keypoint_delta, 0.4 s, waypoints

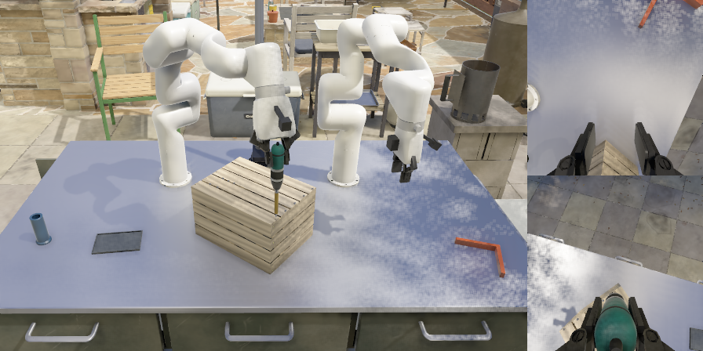R 36 585 1021, 12 90 -41, -96 -1 -29, 34. L 419 727 1183, 0 100 0, 18 0 -98, 50. Camera 976, 0 53 85, 100 0 0

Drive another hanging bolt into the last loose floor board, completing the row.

R498504502467499489532500509 L499499500501500500501501500
